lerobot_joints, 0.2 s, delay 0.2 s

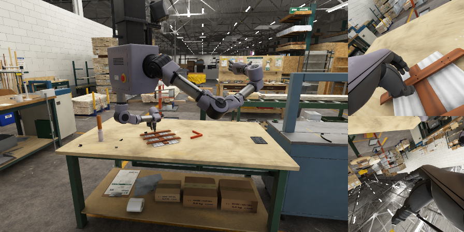R joints 28 47 84 -47 63 -5, 581 -348 1381, 84 38 40, -29 92 -27, 96, tips 15 -12 123, 26 105 124, 5 106 125, -16 106 122, -40 102 103. L joints -10 -2 94 -40 -71 82, 379 352 815, 8 0 -100, -30 -95 -2, 40, tips 15 -19 124, 23 -73 125, 5 -73 125, -11 -40 66, -27 -38 59. Torso joints 554. Base. Camera -576 -1017 1384, 64 73 -26, 75 -66 0
{"right_j1.pos": 28.1, "right_j2.pos": 46.7, "right_j3.pos": 83.7, "right_j4.pos": -46.9, "right_j5.pos": 63.3, "right_j6.pos": -5.2, "right_grip.pos": 100, "right_thumb_x.pos": 15.1, "right_thumb_y.pos": -12.0, "right_thumb_z.pos": 123.1, "right_index_x.pos": 25.9, "right_index_y.pos": 105.5, "right_index_z.pos": 124.4, "right_middle_x.pos": 5.0, "right_middle_y.pos": 106.2, "right_middle_z.pos": 125.3, "right_ring_x.pos": -16.1, "right_ring_y.pos": 106.3, "right_ring_z.pos": 121.7, "right_little_x.pos": -39.7, "right_little_y.pos": 102.1, "right_little_z.pos": 103.2, "left_j1.pos": -9.8, "left_j2.pos": -2.5, "left_j3.pos": 93.6, "left_j4.pos": -39.7, "left_j5.pos": -71.0, "left_j6.pos": 82.5, "left_grip.pos": 42, "left_thumb_x.pos": 15.0, "left_thumb_y.pos": -18.5, "left_thumb_z.pos": 124.2, "left_index_x.pos": 22.9, "left_index_y.pos": -73.4, "left_index_z.pos": 125.0, "left_middle_x.pos": 5.0, "left_middle_y.pos": -73.4, "left_middle_z.pos": 125.0, "left_ring_x.pos": -11.3, "left_ring_y.pos": -40.3, "left_ring_z.pos": 65.9, "left_little_x.pos": -27.1, "left_little_y.pos": -37.9, "left_little_z.pos": 59.2, "t1.pos": 554.0, "forward.pos": 0.0, "left.pos": 0.0, "turn_left.pos": 0.0}

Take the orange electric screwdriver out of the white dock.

{"right_j1.pos": 28.0, "right_j2.pos": 46.7, "right_j3.pos": 83.7, "right_j4.pos": -46.9, "right_j5.pos": 63.3, "right_j6.pos": -5.3, "right_grip.pos": 100, "right_thumb_x.pos": 15.0, "right_thumb_y.pos": -11.9, "right_thumb_z.pos": 123.1, "right_index_x.pos": 25.9, "right_index_y.pos": 105.4, "right_index_z.pos": 124.4, "right_middle_x.pos": 5.0, "right_middle_y.pos": 106.2, "right_middle_z.pos": 125.3, "right_ring_x.pos": -16.1, "right_ring_y.pos": 106.2, "right_ring_z.pos": 121.8, "right_little_x.pos": -39.7, "right_little_y.pos": 102.0, "right_little_z.pos": 103.2, "left_j1.pos": -10.9, "left_j2.pos": -2.8, "left_j3.pos": 99.2, "left_j4.pos": -39.0, "left_j5.pos": -74.6, "left_j6.pos": 79.3, "left_grip.pos": 40, "left_thumb_x.pos": 15.0, "left_thumb_y.pos": -20.4, "left_thumb_z.pos": 124.1, "left_index_x.pos": 22.6, "left_index_y.pos": -73.3, "left_index_z.pos": 125.0, "left_middle_x.pos": 5.0, "left_middle_y.pos": -72.8, "left_middle_z.pos": 124.9, "left_ring_x.pos": -11.6, "left_ring_y.pos": -40.7, "left_ring_z.pos": 65.2, "left_little_x.pos": -27.2, "left_little_y.pos": -37.9, "left_little_z.pos": 59.3, "t1.pos": 554.0, "forward.pos": 0.0, "left.pos": 0.1, "turn_left.pos": 0.0}
